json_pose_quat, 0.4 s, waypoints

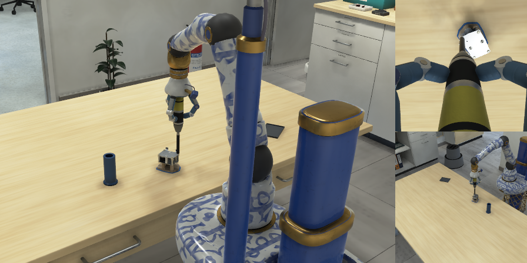R 505 -91 189, 0 0 -100, 54 84 0, 29, tips 0 -22 132, 22 13 132, -17 10 132. Base. Camera -744 821 884, 70 -56 -43, -61 -79 3
{"arm": {"position": [0.505, -0.091, 0.189], "rotation": [0.000, 0.280, 0.960, -0.002], "gripper": 0.029, "thumb": [0.000, -0.022, 0.132], "index": [0.022, 0.013, 0.132], "middle": [-0.017, 0.010, 0.132]}, "base": [0.000, 0.000, 0.000]}

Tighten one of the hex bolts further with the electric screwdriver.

{"arm": {"position": [0.514, -0.082, 0.188], "rotation": [-0.020, 0.279, 0.959, -0.044], "gripper": 0.014, "thumb": [0.000, -0.007, 0.123], "index": [0.001, 0.000, 0.117], "middle": [0.003, -0.002, 0.116]}}
